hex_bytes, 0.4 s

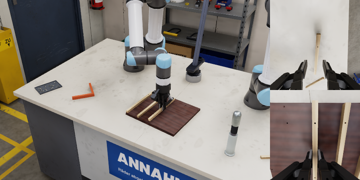R 130 976 1375, 0 100 0, -79 0 62, 12. L 962 943 1227, -28 94 -20, 60 0 -80, 42. Camera 1026, -1 54 84, 100 2 0

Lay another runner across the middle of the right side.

8017F881B800800802FE87F97FF8037F380480881B
